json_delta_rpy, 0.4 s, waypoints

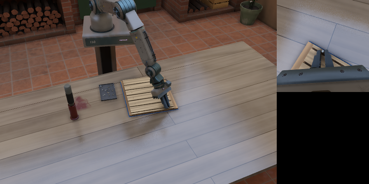R 652 338 32, 39 32 -86, 64 -77 0, 10. Base. Camera 1711 56 1097, -74 8 -66, 12 99 0

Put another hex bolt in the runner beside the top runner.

{"arm": {"position": {"x": -29.7, "y": -49.3, "z": 22.2}, "rotation": {"roll": -7.3, "pitch": 8.7, "yaw": 0.2}}}
